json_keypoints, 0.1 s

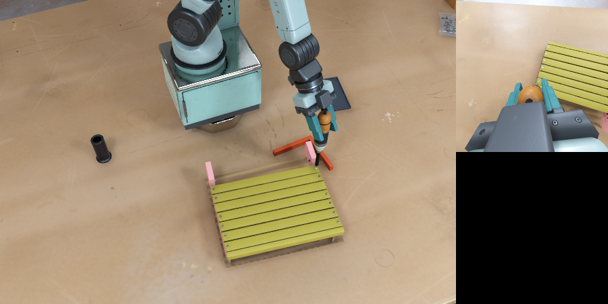R 383 185 234, 48 17 -86, 32 -95 -1, 39. Camera 1105 -281 1219, -60 17 -78, 33 94 -5
{"arm": {"points": [325.7, 165.3, 337.0, 373.7, 213.4, 233.8, 392.6, 157.4, 233.4]}}

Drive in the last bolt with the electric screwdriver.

{"arm": {"points": [324.8, 164.8, 335.0, 374.4, 208.3, 231.8, 390.2, 161.5, 231.5]}}
